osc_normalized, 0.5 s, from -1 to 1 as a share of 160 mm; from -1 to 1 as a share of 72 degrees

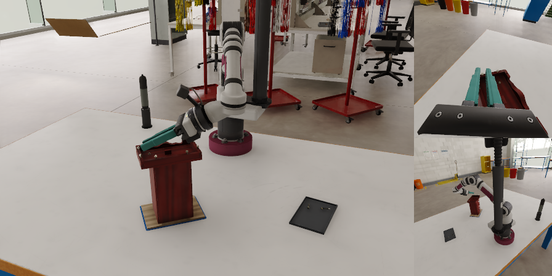R 540 -28 244, 31 -83 -46, -94 -34 -1, 12. Camera 1274 463 649, -83 -37 -41, -40 92 -2

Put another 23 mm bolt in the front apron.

[0.000, 0.000, 0.007, 0.000, 0.000, 0.000, 0.70]
